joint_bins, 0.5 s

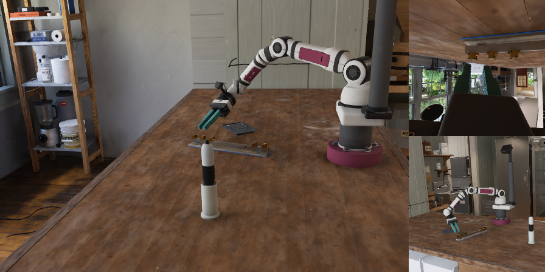R joints 36 73 61 40 88 28, 532 -125 63, 46 75 -47, -82 56 9, 18. Camera 206 1356 516, 20 -93 -31, -98 -20 -4

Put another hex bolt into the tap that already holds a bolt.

132 98 156 86 78 178 58
